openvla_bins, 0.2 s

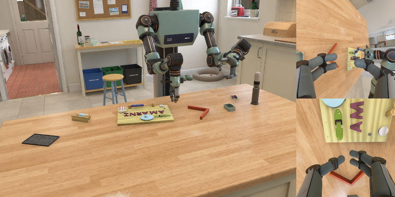R 153 12 1487, 4 94 33, -14 -32 94, 11, tips 0 -10 137, 12 17 142, -12 17 142. L 421 -140 1490, -61 74 -29, -68 -68 -29, 37, tips 0 28 130, 12 -26 131, -12 -26 131. Base. Camera 617, -4 -94 -34

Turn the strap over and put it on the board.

128 128 128 129 128 129 20 128 126 127 128 129 126 128 129 126 128 128 128 128 128 128 74 128 128 128 128 128 128 128 128 128 128 128 128
